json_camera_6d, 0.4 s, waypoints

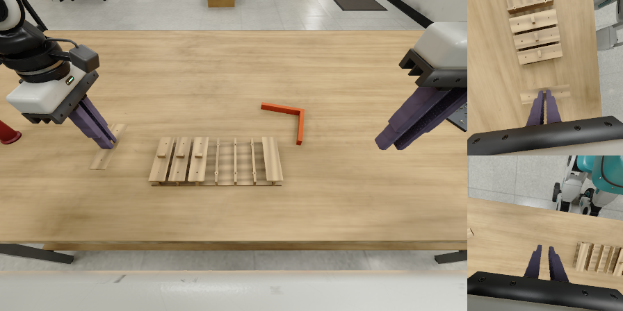R 268 -26 319, 0 58 82, -100 0 0, 18. L -283 -33 424, 0 57 82, -4 82 -57, 7. Base. Camera 414, 0 -58 -82
{"right": {"position": [0.268, -0.026, 0.319], "rotation": [-0.001, 0.816, -0.578, -1.000, -0.003, -0.002], "gripper": 0.018}, "left": {"position": [-0.283, -0.033, 0.424], "rotation": [0.999, 0.038, -0.021, -0.043, 0.818, -0.574], "gripper": 0.007}, "base": [0.000, 0.000, 0.000]}

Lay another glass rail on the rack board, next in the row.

{"right": {"position": [0.268, -0.026, 0.319], "rotation": [-0.002, 0.816, -0.578, -1.000, -0.004, -0.003], "gripper": 0.018}, "left": {"position": [-0.121, -0.032, 0.420], "rotation": [1.000, 0.015, -0.010, -0.018, 0.818, -0.574], "gripper": 0.000}, "base": [0.000, 0.000, 0.000]}
